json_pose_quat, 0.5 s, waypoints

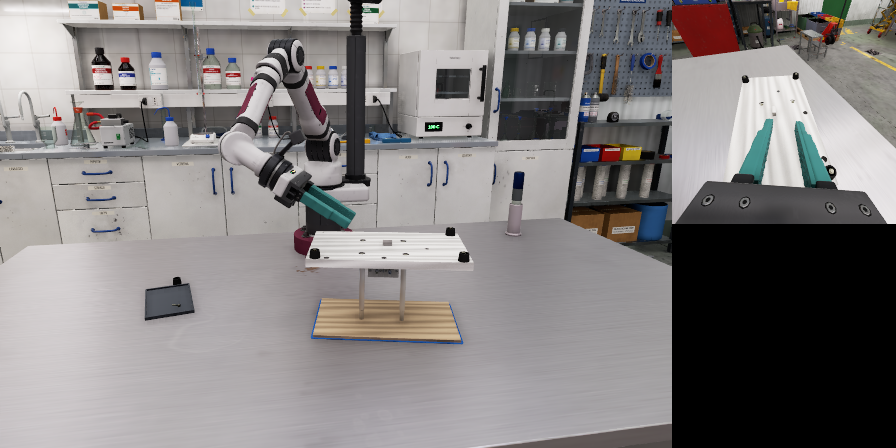R 448 -17 214, 31 80 -51, 92 -40 -7, 32. Camera 1274 -168 449, -95 15 -28, 16 99 -1
{"arm": {"position": [0.448, -0.017, 0.214], "rotation": [0.296, -0.736, -0.463, -0.395], "gripper": 0.032}}

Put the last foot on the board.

{"arm": {"position": [0.385, -0.211, 0.215], "rotation": [0.176, -0.868, -0.332, -0.324]}}
